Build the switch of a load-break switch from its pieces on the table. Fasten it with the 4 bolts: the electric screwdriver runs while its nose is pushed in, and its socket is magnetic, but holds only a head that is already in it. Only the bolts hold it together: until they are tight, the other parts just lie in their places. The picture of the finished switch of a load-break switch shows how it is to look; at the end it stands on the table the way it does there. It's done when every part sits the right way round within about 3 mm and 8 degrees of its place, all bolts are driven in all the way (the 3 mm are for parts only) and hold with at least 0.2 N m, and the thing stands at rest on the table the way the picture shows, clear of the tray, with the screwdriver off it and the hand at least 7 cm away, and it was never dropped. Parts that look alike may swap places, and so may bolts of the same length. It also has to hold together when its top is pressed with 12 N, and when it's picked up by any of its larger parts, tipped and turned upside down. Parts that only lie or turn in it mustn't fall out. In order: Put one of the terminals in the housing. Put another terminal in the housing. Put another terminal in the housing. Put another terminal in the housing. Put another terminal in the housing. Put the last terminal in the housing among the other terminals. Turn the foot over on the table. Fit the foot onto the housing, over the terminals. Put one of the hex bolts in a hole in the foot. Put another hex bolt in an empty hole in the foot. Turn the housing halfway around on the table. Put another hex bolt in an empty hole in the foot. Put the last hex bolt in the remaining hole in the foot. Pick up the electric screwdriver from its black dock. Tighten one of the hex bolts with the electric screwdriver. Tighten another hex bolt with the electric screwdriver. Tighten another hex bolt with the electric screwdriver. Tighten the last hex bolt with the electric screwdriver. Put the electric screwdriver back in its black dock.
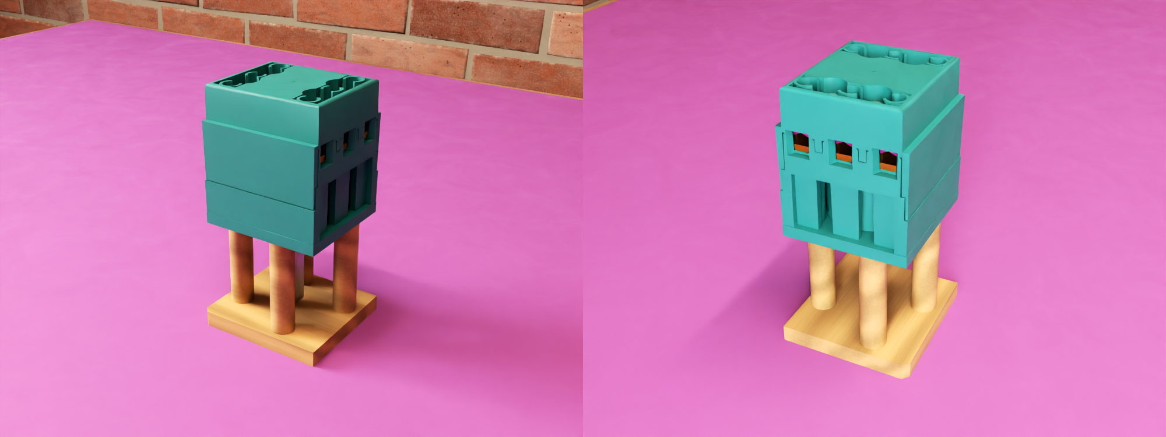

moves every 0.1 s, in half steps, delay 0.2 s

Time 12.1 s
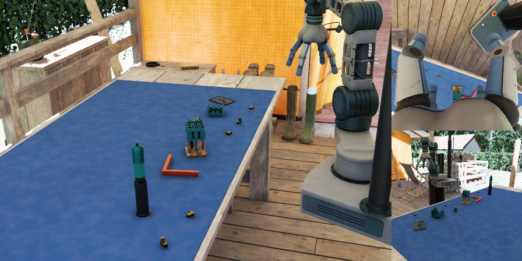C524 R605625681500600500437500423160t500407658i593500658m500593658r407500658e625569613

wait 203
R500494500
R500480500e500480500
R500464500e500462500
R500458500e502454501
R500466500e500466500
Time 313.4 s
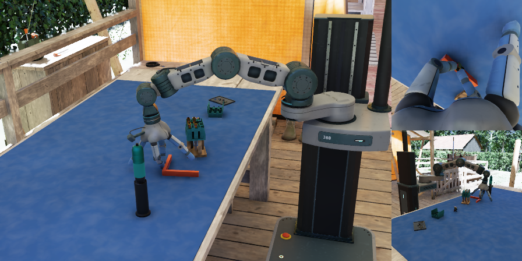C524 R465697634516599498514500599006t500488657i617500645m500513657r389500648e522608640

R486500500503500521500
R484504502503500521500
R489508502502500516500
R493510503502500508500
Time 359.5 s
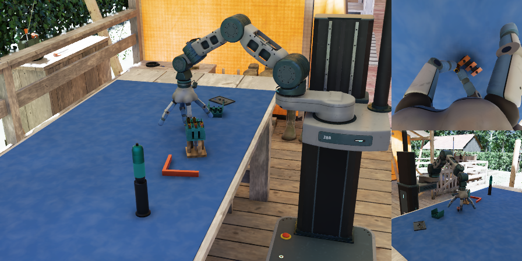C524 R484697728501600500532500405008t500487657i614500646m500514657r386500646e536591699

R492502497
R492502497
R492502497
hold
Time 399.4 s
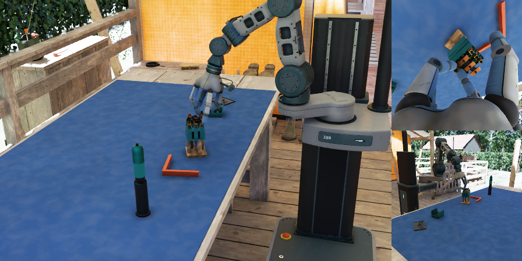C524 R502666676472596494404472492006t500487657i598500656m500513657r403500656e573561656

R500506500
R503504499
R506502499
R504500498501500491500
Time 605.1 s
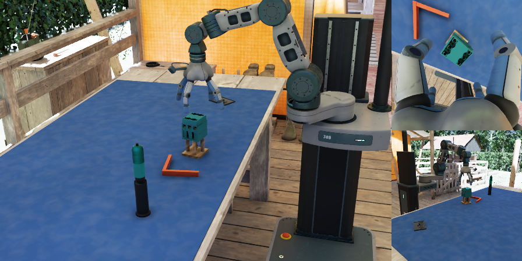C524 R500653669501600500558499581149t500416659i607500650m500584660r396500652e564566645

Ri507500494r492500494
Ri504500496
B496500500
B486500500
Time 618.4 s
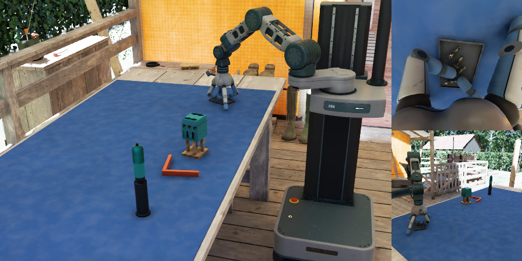C524 R529707813500600500600500507010t500485627i624500638m500515628r376500638e566597772

R499508497
R499508497
Ri499500501
Rr502500502
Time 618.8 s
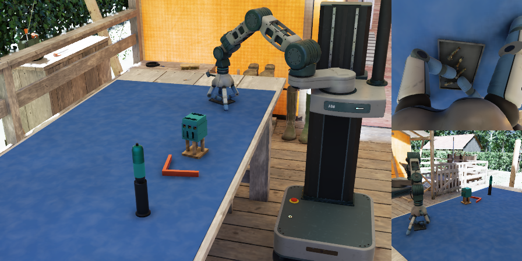C524 R528708813500600500600500507010t500485627i625500637m500515628r374500637e566597772

Ri498500502
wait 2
Rr503500502
Ri499500501
hold
R501508498
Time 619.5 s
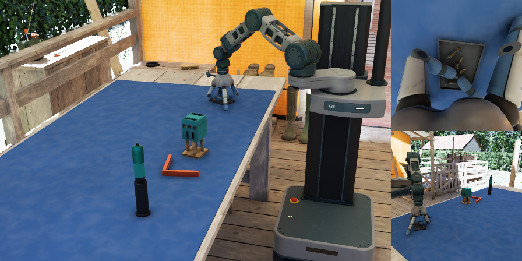C524 R528708813500600500600500507010t500485627i625500637m500515628r374500636e566597772

Rr506500505
Ri498500502r506500505
Rr506500506
hold
Ri497500502r507500506
Rr504500504
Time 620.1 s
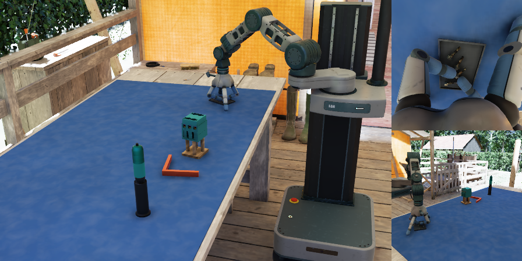C524 R528708813500600500600500507010t500485627i626500636m500515628r375500637e566597772

Ri495500504r504500504
Ri495500504
Ri495500504
Ri495500505r504500503
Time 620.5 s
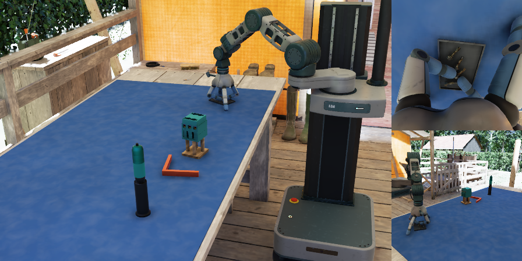C524 R528708813500600500600500507010t500485627i625500636m500515628r374500636e566597773

Ri493500506
Ri492500507
R501510498i494500505r504500504
Ri494500505
Rr505500504
hold
Rr506500505
Rr507500506
hold
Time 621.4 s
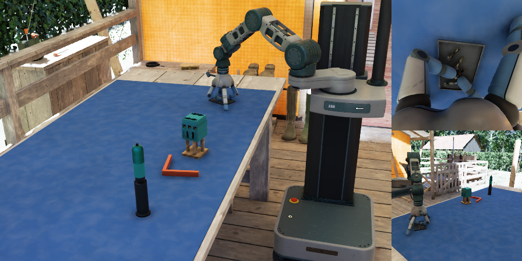C524 R528708813500600501600500507010t500485627i624500637m500515628r374500636e566597772

Rr506500505
hold
Rr509500508
Ri494500506
Rr509500508
Ri494500506r507500506
Rr507500507
Ri495500504
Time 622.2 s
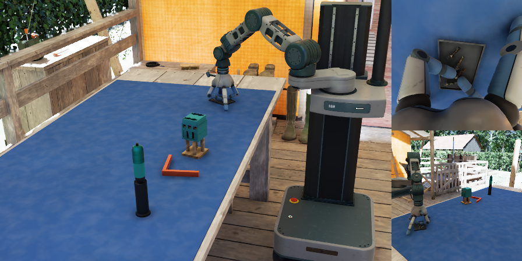C524 R528708813500600500600500507010t500485627i625500637m500515628r374500636e566597772

Ri496500503r509500508
Ri496500504
Ri495500505r510500509
Ri494500506
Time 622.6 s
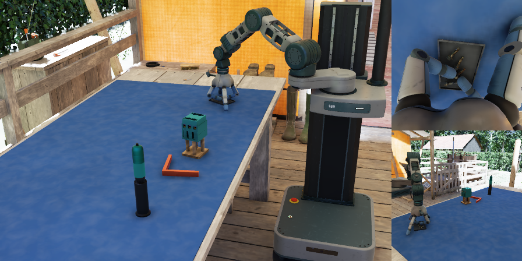C524 R528708813500600500600500507010t500485627i625500637m500515628r374500637e566597772

hold
Ri496500504
Rt500505500i497500503m500495500r505500505
Ri499500501r502500502
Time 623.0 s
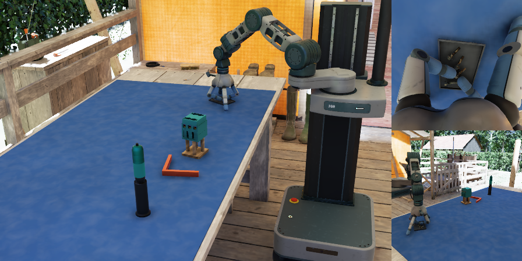C524 R528708813500600500600500507010t500485627i625500637m500515628r375500638e566597772

Rt500505500m500495500r501500501
Rt500500499m500499499
Rt500501498i497500503m500498497r503500503
Ri495500505m500497497r506500505
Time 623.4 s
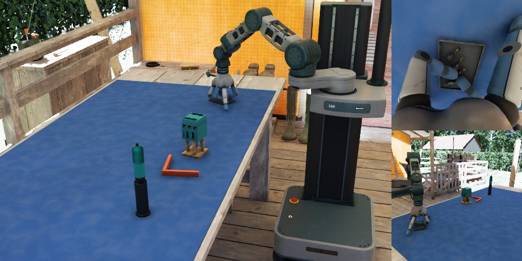C524 R528708813500600500600500507003t500489628i625500637m500512628r375500637e566597772

Ri493500506r507500507
Rt500502499i493500507r507500506
hold
Rm500496497r507500507
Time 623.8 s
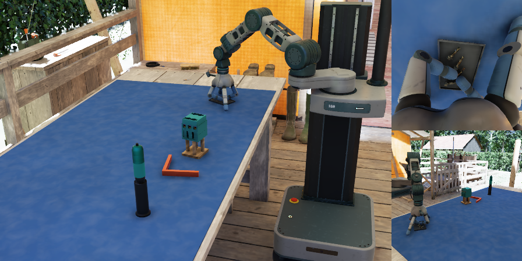C524 R528708813500600500600500507003t500489627i625500638m500512627r374500636e566597772

Rt500503498i492500507m500495496
hold
hold
hold
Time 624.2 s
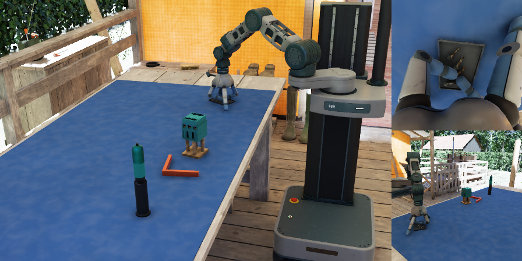C524 R528708813500600501600500507003t500489627i624500638m500511627r375500637e566597772

hold
hold
R501508498
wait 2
R502506497r507500507
R502504497
R501502498
Rr507500507
R500502500i492500506r508500506
R501500498i492500506r508500506
